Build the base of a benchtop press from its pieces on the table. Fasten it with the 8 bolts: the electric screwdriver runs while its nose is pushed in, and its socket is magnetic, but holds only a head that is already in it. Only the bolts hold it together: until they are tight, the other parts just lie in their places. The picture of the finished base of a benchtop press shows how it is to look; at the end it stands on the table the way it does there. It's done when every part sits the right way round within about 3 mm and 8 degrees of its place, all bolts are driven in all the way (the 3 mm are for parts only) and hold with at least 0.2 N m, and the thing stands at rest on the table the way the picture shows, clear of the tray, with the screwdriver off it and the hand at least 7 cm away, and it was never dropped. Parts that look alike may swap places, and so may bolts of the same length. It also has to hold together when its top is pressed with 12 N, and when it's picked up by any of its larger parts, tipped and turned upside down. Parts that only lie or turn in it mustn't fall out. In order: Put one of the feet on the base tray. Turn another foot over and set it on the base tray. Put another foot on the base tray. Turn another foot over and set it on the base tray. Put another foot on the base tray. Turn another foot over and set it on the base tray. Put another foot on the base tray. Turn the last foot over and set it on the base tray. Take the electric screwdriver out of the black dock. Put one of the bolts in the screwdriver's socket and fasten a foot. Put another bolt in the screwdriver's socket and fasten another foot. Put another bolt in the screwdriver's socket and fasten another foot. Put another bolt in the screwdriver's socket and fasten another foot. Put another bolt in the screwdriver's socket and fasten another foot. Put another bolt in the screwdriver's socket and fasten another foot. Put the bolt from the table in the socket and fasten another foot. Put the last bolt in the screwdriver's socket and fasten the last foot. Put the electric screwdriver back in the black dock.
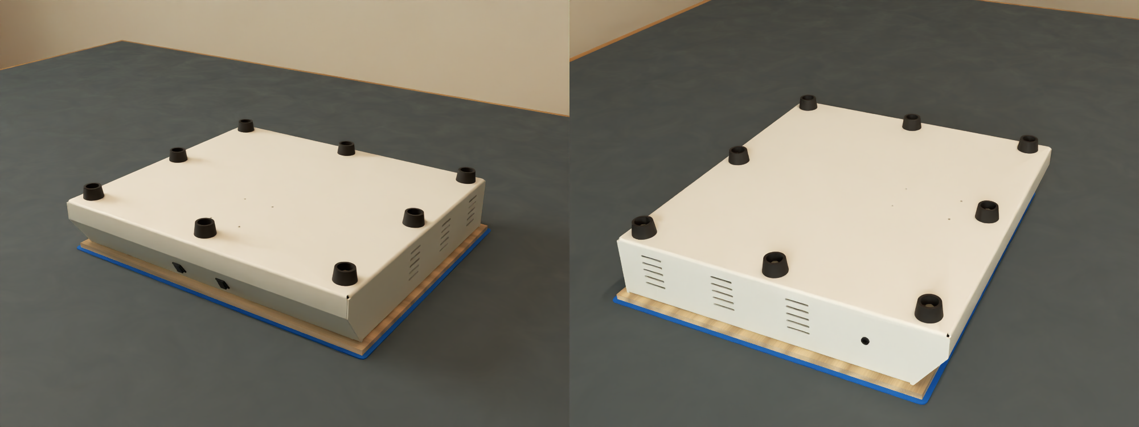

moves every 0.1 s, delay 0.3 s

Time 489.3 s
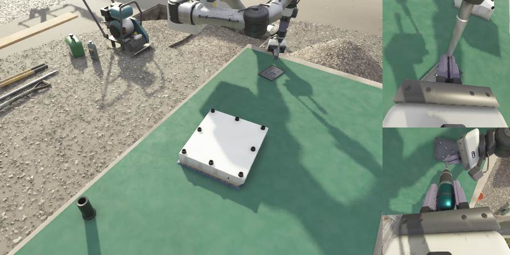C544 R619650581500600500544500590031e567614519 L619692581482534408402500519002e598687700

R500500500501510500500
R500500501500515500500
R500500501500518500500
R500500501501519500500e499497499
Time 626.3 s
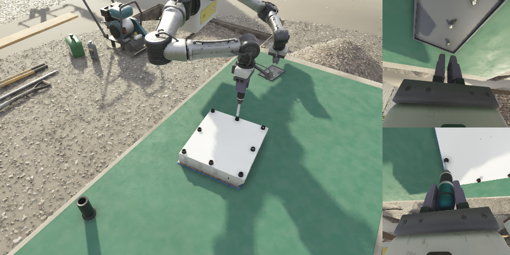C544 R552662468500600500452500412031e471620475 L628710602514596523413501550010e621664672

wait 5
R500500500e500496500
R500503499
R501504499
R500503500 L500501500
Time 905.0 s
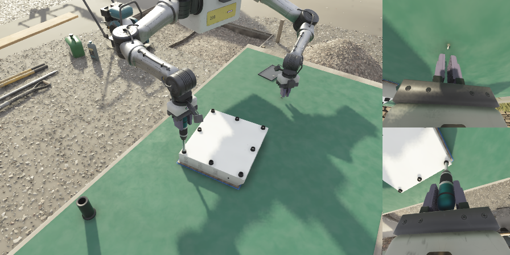C544 R494667420500600499427499432031e440618483 L621712522500600491599501515010e653648599

R500504501
hold
R501504501
hold
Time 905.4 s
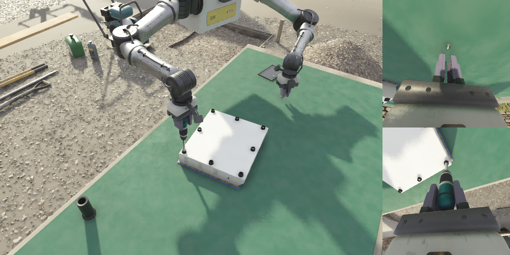C544 R494667420500600498427499432031e440618483 L621712522500600491599501515010e653648599

hold
R500504501
hold
hold
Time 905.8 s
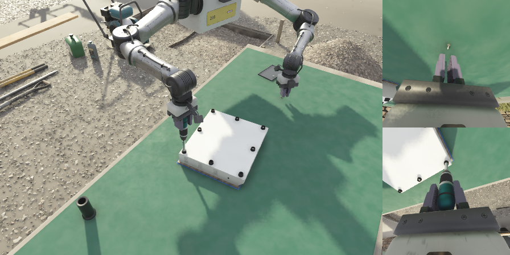C544 R494667420500600498427499432031e440618483 L621712521500600491599501515010e653648599

R501504501
hold
hold
R500504501
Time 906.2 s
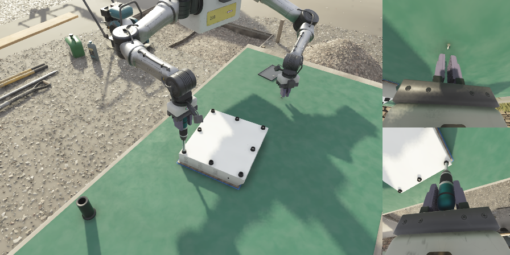C544 R494667420500600498427499432031e440618483 L621712522500600491599501515010e653648599

hold
hold
R501504501
hold
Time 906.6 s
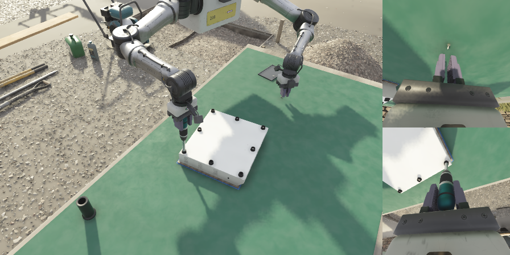C544 R494667420500600498427499432031e440618483 L621712521500600491599501515010e653648599

hold
R500504501
hold
hold
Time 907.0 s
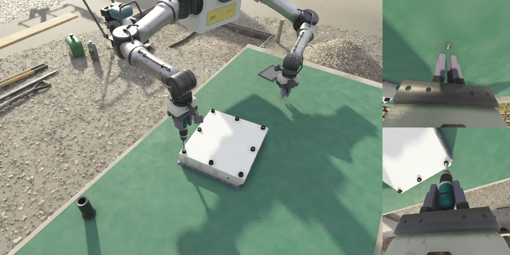C544 R494668420500600498427499432031e440618483 L621712521500600491599501515010e653648599

R501504501
hold
hold
L501500501
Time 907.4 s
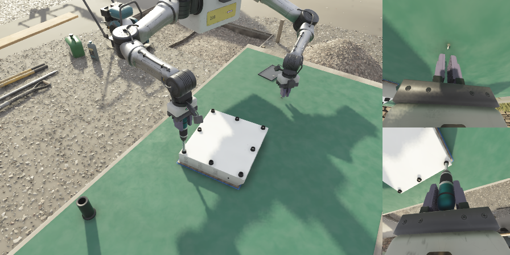C544 R494668420500600498427499432031e440618483 L621712522500600491599501515010e653648599

hold
hold
hold
hold
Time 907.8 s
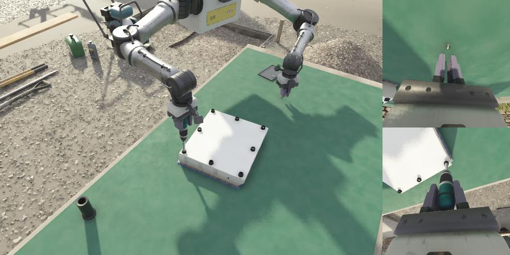C544 R494668420500600498427499432031e440618483 L621712522500600491599501515010e653648599

hold
hold
hold
hold
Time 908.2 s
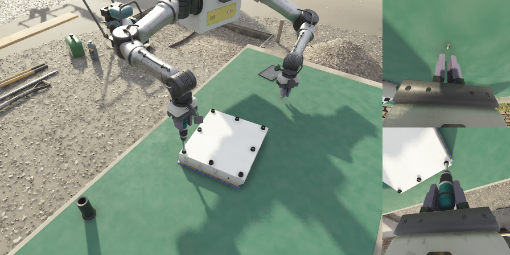C544 R494668420500600498427499432031e440618483 L621712522500600491599501515010e653648599

hold
hold
hold
hold
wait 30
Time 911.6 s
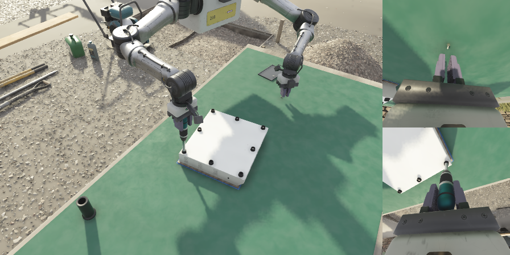C544 R494668420500600498427499432031e440618483 L621712522500600491599501515010e653648599

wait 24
R500501501 L500503501500499500500
R500494501 L500509501500497500500
R500487501 L500515501500497500500
R500480500 L500516501500498500500
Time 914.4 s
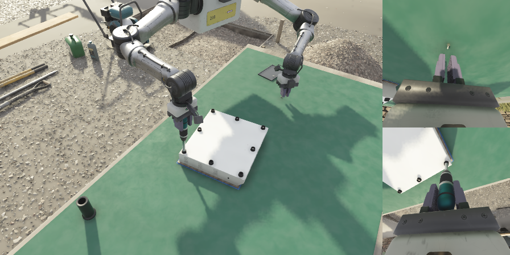C544 R494668420500600498427499432031e440618483 L621712522500600491599501515010e653648599

R500478500 L500514500
R500482500 L500510499500499500500
R500487500 L500506500
hold
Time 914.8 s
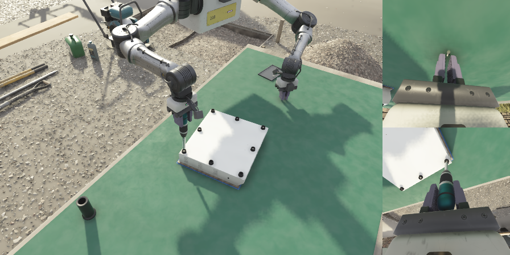C544 R494662420501600499427500432031e440617483 L621718522501600491598501519010e652651599

hold
hold
hold
hold
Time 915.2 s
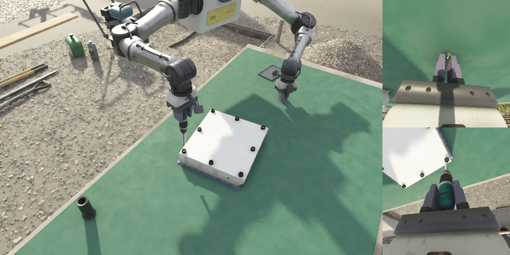C544 R494658420501600498427500432031e440616483 L621719522501600491598501520010e651652599

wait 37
L500503500500500500490
hold
hold
hold
L498501500
L498493500
L498484500501499501500
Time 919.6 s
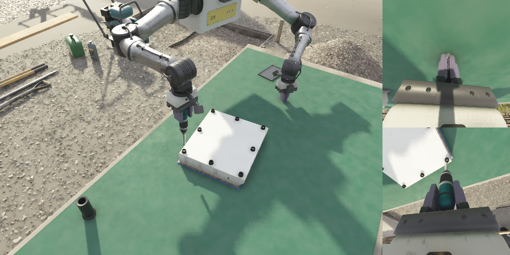C544 R494658420501600499427500432031e440616483 L621719522501600491598501520002e651652599

L500480500503494501500
R501499500500499500500 L501481501505490503500
R504498503500498500500 L499484502507487504500
R509498508500496500500 L498487503508485505500
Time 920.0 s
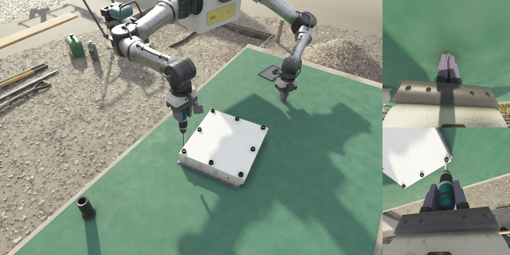C544 R493658420501600499427500432031e440616483 L621716522500600492598501520002e652651599

R515498512500494500500 L498488503508484505500
R519497515500492500500 L498487503509484505500
R524496519501490500500 L498487502509484505500
R526496521501489500500 L498487502508484505500
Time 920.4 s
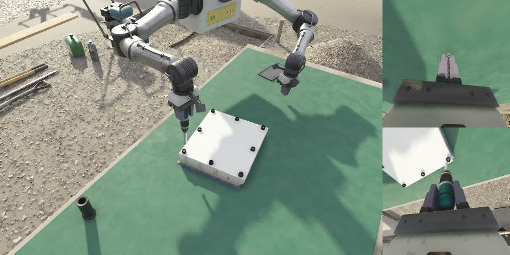C544 R496657422501600498429499430031e440616483 L620709523495600501592504539002e652649597

R528496523500488500500 L498488503508485505500
R530496525500488500500e507497496 L498489503507484506500
R531496525500488500500 L497491502506484506500
R531496524500488500500 L497492501506484507500
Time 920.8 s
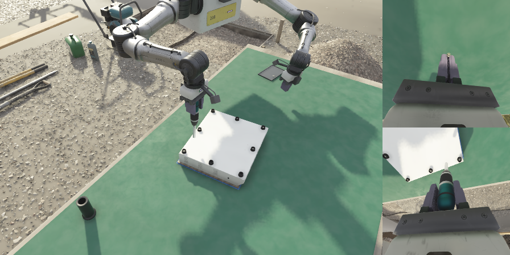C544 R505656430501600499440500420031e441617482 L619703524486598511579505561002e652648596

R530497524500487500500 L497494501506484508500
R529496524500487500500 L497494501505484508500
R530496525501488499500 L497496501504484509500
R531496525501488499500e518498492 L497497501503485509500
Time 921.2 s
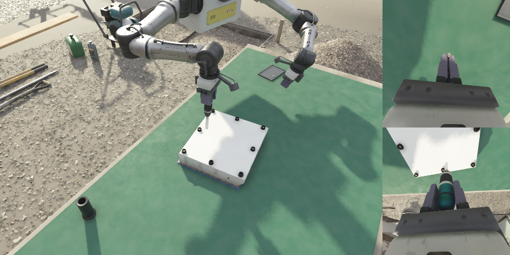C544 R518655441501600499456499410031e446616479 L618699525473595516562505578002e652648596

R530496525500487500500 L497498501503485509500e505506510
R529496524500487500500 L497498500502484509500
R530497524500488500500 L498498500502484510500
R530496524500488500500e525497492 L498499500502484510500
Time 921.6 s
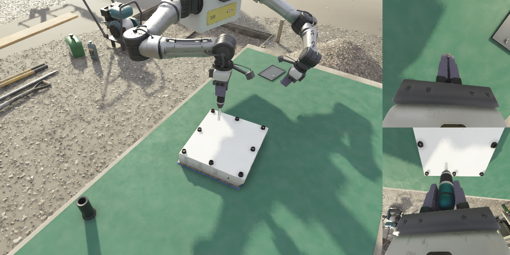C544 R531654453501600500474500404031e453617476 L617697526457589513540506591002e652651599

R530496524500488500500 L498500500502484510500
R530495525500487500500 L497499500502485510500
R530495525500487500500 L497498500502484509500
R530497525500488500500 L498499500501484509500
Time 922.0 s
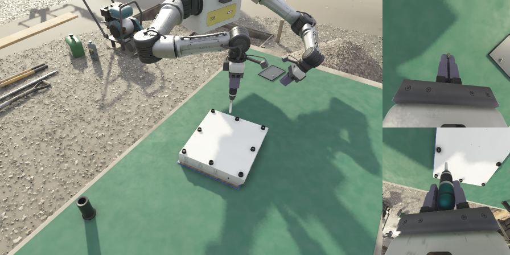C544 R544652464501600499493500400031e463617473 L616696526442582504516507598002e653655605

R529497525500488500500 L498498499500484510500e500506518
R529496524500487500500 L498499499500484510500
R530496524501487499500 L499499499499484509500
R529497524501488500500 L499499499498484509500
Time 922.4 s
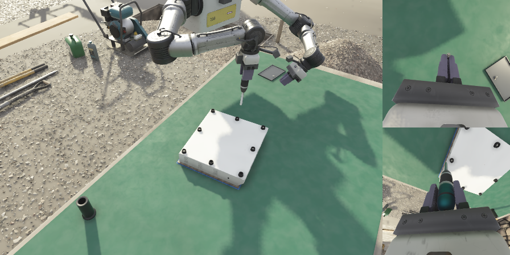C544 R557651475501600500512499401031e476617471 L614695526432572490491505599002e654659611

R529496525500488500500 L499497499497484509500
R529496525500488500500 L500498499496484509500
R529496524500488499500 L499498499495484509500
R529496524500487499500 L499498499495484508500
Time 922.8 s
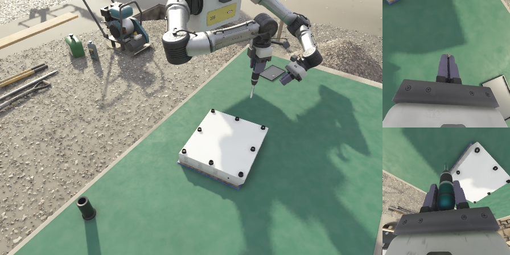C544 R570650486501600501531500405031e490616470 L614695525427562472467503594002e653663619

R530496524500487500500 L500498499495484508500
R530496524500488500500e536494508 L501498499495484508500
R530496525500488500500 L501498499494484508500
R530496525500488500500 L500498499494485508500
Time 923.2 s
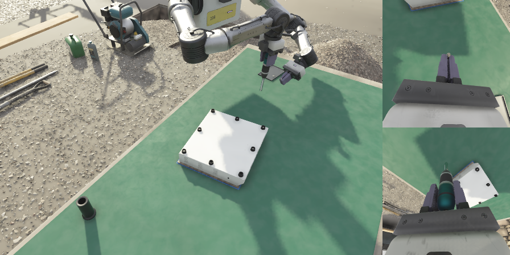C544 R582648497502600501548500412031e505616472 L613694525429549450444504583002e652668629

R530497524500488500500 L501498499495487507500e494504514
R529497523500488499500 L500499499497489505500
R528497522500488499500 L501499499498492504500
R525497521500489500500 L500500499498495503500
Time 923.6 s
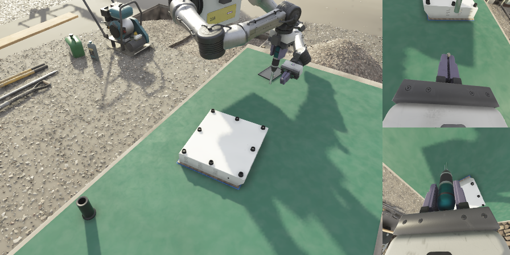C544 R595647509501600501564500423031e521614477 L614693524438536430426502567002e649673638

R520497518500492500500 L500499500
R517497514500493499500 L500500500500499500500
R513497510500495499500
R508497507500497500500
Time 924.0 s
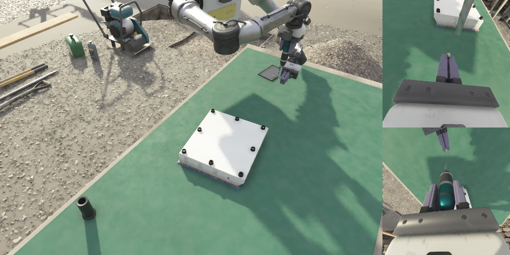C544 R607646519501600501577500436031e535613483 L614692524445529422418500557002e648674641

hold
R501499501
hold
hold
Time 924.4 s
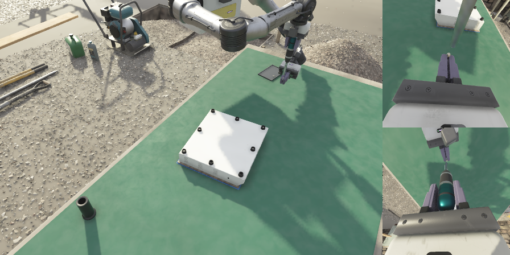C544 R613645524501600501582500442031e541612487 L614692524446529421417500556002e648674641

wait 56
R500500499
R501504499
R502507499
R502507500
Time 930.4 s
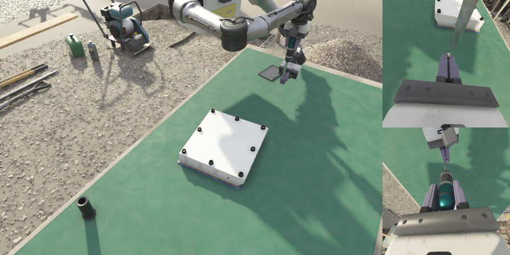C544 R613645524501600501582500442031e541612487 L614692524446529421417500556002e648674641

R501505500
R500504499 L500499500
R500503499
R500502500
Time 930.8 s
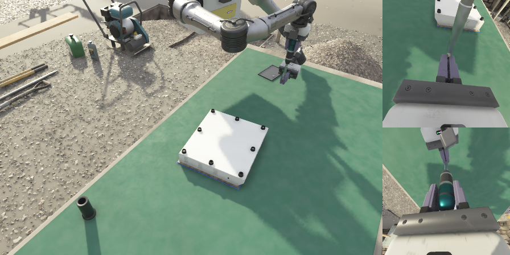C544 R614648524501600501582500442031e541614487 L614692524446529421417500556002e648674641

R500501500
R500501500
R500501500
R500502500
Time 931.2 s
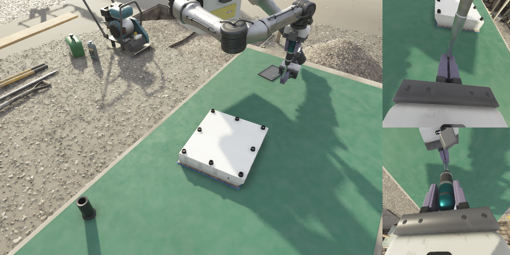C544 R614650524501600501582500442031e541615487 L614692524446529421417500556002e648674642

hold
R500501500500505500500
R500501500500510500500
R500501500500515500500
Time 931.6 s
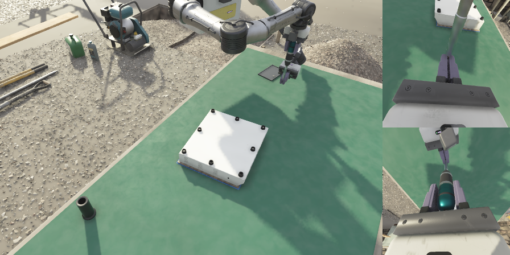C544 R614650524501600501582500442031e541615487 L614692524446530421417499556002e648674642

R500500500500518500500
R500500500500519500500e500497500
R500501500500519500500
R500501500500519500500
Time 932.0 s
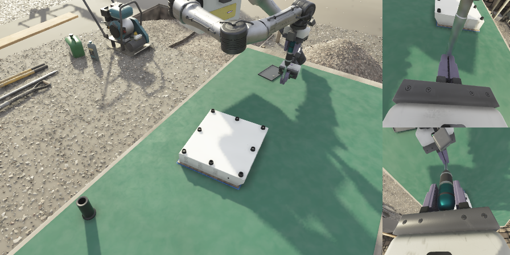C544 R614650524501600501570500429031e541615487 L614692524446530421417500556001e648674641

R500501500500519501500
R501500500500519501500
R501501500500519500500
R500501500500519500500
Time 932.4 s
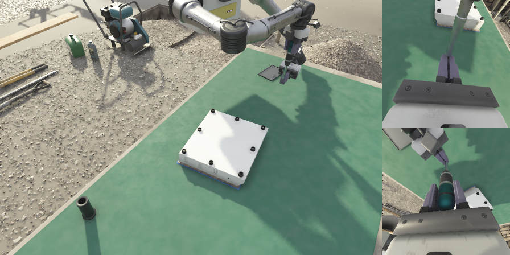C544 R614650524501600501547500412031e541615487 L614692524446529421417499556002e647673641

R500500500500519500500
R500500500500519500500
R501500500500519500500
R501501500500519500500e500498500
